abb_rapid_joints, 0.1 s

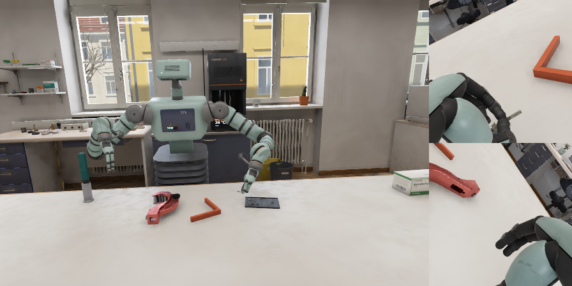R joints 15 48 10 136 94 -115 54, 405 -290 176, 0 1 -100, 94 35 0, 56, tips 13 5 104, 18 73 105, 3 74 105. L joints 17 57 -14 102 86 -59 35, 492 292 53, -6 -41 -91, -99 14 0, 0, tips 15 -33 90, 16 -45 91, 6 -36 57. Torso joints 222. Base. Camera 1522 129 515, -97 5 -22, 5 100 -3
T_ROB_R: MoveAbsJ [15.4,48.0,9.5,136.1,93.6,-115.4,54.1], vmax, fine, tool0;
T_ROB_R: g_MoveTo 56.0;
T_ROB_R: Set_thumb [12.7,4.9,104.4];
T_ROB_R: Set_index [17.6,73.1,105.3];
T_ROB_R: Set_middle [2.9,73.9,105.3];
T_ROB_L: MoveAbsJ [17.4,57.1,-14.2,102.2,85.7,-59.4,35.0], vmax, fine, tool0;
T_ROB_L: g_MoveTo 0.0;
T_ROB_L: Set_thumb [15.0,-33.3,89.7];
T_ROB_L: Set_index [15.7,-45.5,91.1];
T_ROB_L: Set_middle [5.5,-36.4,57.1];
Set_torso [221.8];
Set_base [0.0,0.0,0.0];

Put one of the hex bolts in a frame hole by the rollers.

T_ROB_R: MoveAbsJ [16.1,48.6,8.5,136.5,93.6,-115.9,55.4], vmax, fine, tool0;
T_ROB_R: g_MoveTo 55.6;
T_ROB_R: Set_thumb [12.9,5.6,104.3];
T_ROB_R: Set_index [17.6,72.8,105.3];
T_ROB_L: MoveAbsJ [17.1,57.2,-13.9,101.8,86.3,-59.0,34.1], vmax, fine, tool0;
T_ROB_L: Set_thumb [15.0,-35.8,88.2];
T_ROB_L: Set_index [16.1,-44.1,90.1];
T_ROB_L: Set_middle [5.5,-36.4,57.3];
Set_base [2.0,-34.4,0.1];
